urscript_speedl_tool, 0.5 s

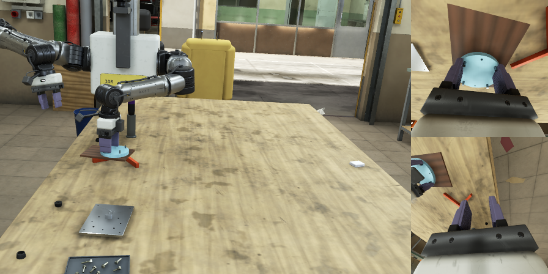R -515 393 1482, 20 97 -12, -98 20 5, 38. L -298 505 1407, 0 100 -1, 15 1 99, 61. Base. Camera 633, 2 31 95, 100 -6 0

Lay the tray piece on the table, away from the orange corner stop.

speedl(in_tool([0.061, 0.035, 0.174, 0.91, 0.38, 0.37]), a=5) # right
rq_move(168) # right
speedl(in_tool([0.053, 0.084, -0.048, 0.00, 0.00, -0.33]), a=5) # left
rq_move(116) # left
set_base([0.000, 0.000, 0.000])
